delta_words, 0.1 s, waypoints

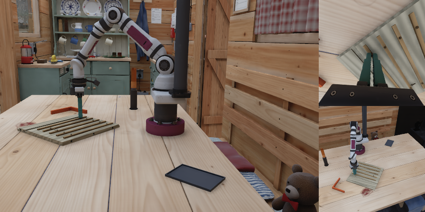R -367 354 1341, 0 100 -1, 27 -1 -96, 5. Camera 1149, 1 22 98, 100 -2 0

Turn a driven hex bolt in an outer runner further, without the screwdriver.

R down 1 ccw 5 close 5
